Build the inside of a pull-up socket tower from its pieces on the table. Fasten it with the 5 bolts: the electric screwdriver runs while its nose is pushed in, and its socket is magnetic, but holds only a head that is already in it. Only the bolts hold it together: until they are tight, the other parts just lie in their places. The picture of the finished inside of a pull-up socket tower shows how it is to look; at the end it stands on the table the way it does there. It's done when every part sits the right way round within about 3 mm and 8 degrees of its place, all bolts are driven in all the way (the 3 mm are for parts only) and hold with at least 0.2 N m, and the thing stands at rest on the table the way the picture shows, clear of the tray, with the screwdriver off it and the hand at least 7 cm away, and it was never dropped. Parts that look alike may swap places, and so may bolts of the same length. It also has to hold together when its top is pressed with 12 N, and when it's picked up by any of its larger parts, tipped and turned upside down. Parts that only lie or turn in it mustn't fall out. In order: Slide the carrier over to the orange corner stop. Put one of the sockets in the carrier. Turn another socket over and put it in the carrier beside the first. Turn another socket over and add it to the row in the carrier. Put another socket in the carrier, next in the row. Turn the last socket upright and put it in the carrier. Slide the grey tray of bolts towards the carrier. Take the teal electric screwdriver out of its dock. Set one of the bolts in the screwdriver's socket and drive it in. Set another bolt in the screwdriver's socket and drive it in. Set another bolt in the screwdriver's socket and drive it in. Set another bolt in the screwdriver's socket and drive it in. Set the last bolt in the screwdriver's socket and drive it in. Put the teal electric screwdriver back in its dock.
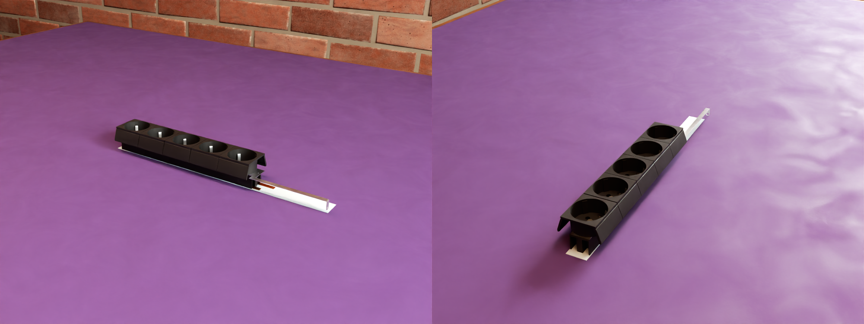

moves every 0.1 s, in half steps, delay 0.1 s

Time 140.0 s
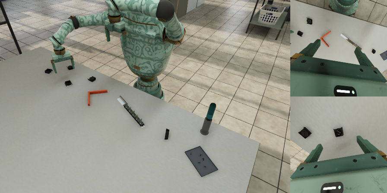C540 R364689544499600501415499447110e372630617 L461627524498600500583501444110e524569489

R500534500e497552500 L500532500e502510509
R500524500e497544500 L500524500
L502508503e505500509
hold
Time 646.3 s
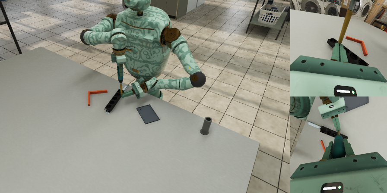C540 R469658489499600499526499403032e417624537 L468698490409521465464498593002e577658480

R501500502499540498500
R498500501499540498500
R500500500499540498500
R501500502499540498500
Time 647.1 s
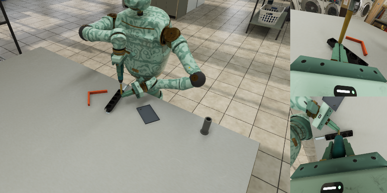C540 R469658489499600499468498405032e415617538 L468698490409521465464498593002e577657480

R500500500499540498500
R501500502498540501500
R501500502498540501500
R500500500499540498500
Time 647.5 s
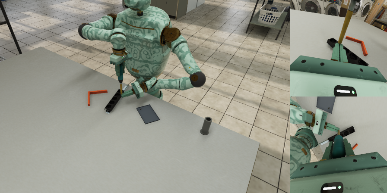C540 R468659488499600499442498419032e415614538 L468698490409521465464498593001e577658480

R500500500499540498500
R501500502499540498500
R501500502497540500500
R501500502499538498500
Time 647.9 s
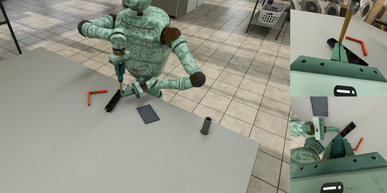C540 R468659488499600499421498439032e415611539 L468698490409521465464498593002e577658480

R500500500499534498500
R500498500500528500500
R500498500500516500500
hold
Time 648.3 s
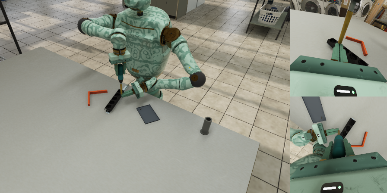C540 R468659488499600499408498460032e415607539 L468698490409521465464498593001e577658480

hold
hold
hold
hold
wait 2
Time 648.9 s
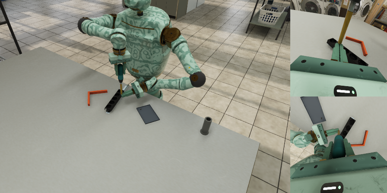C540 R468659488499600499407498463032e415607539 L468698490409521465464498593001e577657480

hold
hold
R500496503
hold
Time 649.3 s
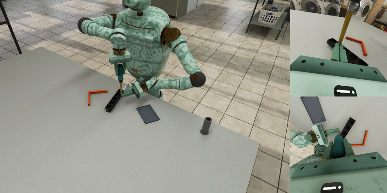C540 R468659488499600499407498462032e415607539 L468698490409521465464498593001e577658480

hold
hold
hold
hold
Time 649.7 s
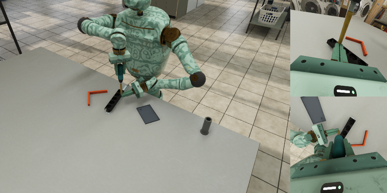C540 R468658489499600499407498462032e415607540 L468697490409521465464498593001e577657480

hold
hold
hold
hold
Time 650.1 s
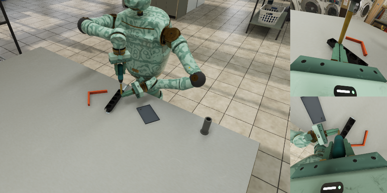C540 R468658489499600499407498462032e415607540 L468698490409521465464498593001e577658480

hold
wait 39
L500500500500500500515
L500500500500500500509
hold
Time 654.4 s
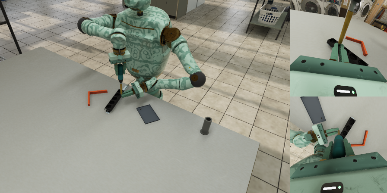C540 R468658489499600499407498462032e415607540 L468698490409521465464498593017e577658480

hold
R500496500 L501500502
R498490501 L502508503
R496486501 L503520508500500497500
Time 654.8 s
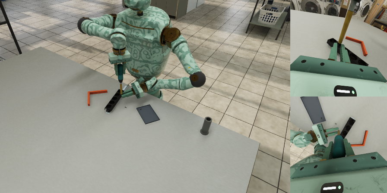C540 R467658488499600499407498462032e415607540 L468698490409521465464498593011e577658480

R480494498 L485522519505500484500
R465512494 L458518538511498469500
R451526490502500499500 L443514547513500462500e409508472
R446532489 L444512549512500460489
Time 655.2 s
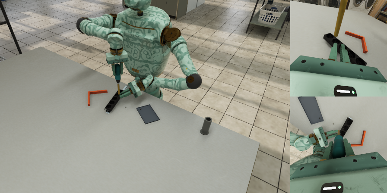C540 R463659488499600499407498462032e413607541 L462702495413535466463499593011e572660478

R449532489 L463516534508500471500
R457534493501500502500 L485522519506500485500
R474530495 L498520507
R489524499 L500512503
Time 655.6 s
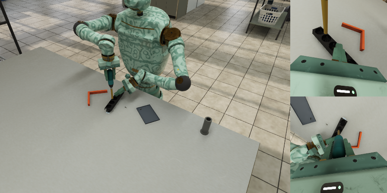C540 R452667485499600500407499462032e407614542 L456706501420551468463500593000e557662475

R497512500
L501502502
hold
L503504500
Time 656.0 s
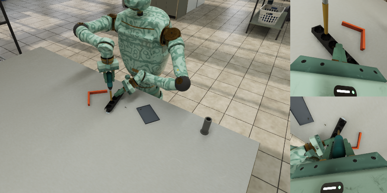C540 R452669485499600500407499462032e406616542 L455707501420551468463500593000e556662476

hold
hold
hold
hold
hold
hold
hold
hold
hold
hold
hold
hold
hold
hold
hold
hold
hold
L501504502
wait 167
R500488500 L504496502
R500476500e501494502 L510486503
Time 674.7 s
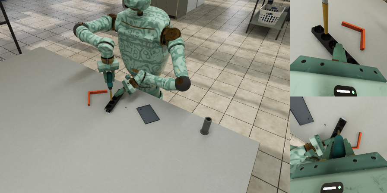C540 R452669485499600500407499462032e406616542 L456707501420550468463500593000e556663476

R493456508 L516466495
R483438521 L523448487
R461438541 L530448479518490496500
R443454560 L532464473541478494500
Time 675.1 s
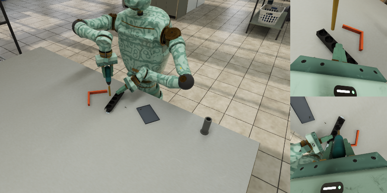C540 R449660487499600500407499462032e405612544 L459699499420551469463499593000e560658475

R430466572502500499500 L526486472559464492500
R426468578 L519506475565454490514
R425470579 L516518482566448487513e490486490
R425470579 L518522484566442487500
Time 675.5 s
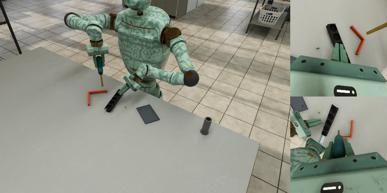C540 R435653502499600500407499462032e390606557 L464698493432569474439466571014e565652473

R431472574 L516522485562440485500
R437472569 L516520485558436483500
R452480555 L516520485554434481500
R467488536 L519520485550432479500
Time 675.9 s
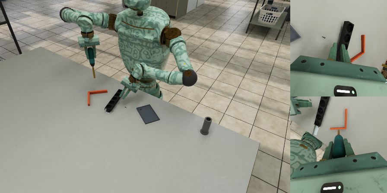C540 R421647517499600500407499462032e379603574 L468702489450585482413453519013e562650471

R484492518 L519520485546428477500
L521520484542426475500
R500498503 L519518485536424475500e464482490
L519518485530424474500
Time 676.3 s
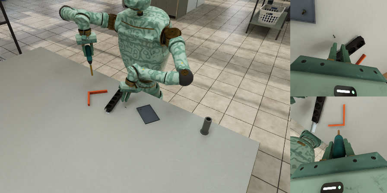C540 R417646520499600501407499462032e376602580 L472707485473596492414472459013e556649470

L519514485525426473500
L517512486519432472500
L514508489513446477500
L509506495508464484500
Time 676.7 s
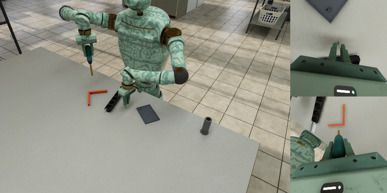C540 R417646520499600501407499462032e376603580 L475710482494600500443496418013e549645468

L504502499504482492500
L503502500500494497500
hold
hold
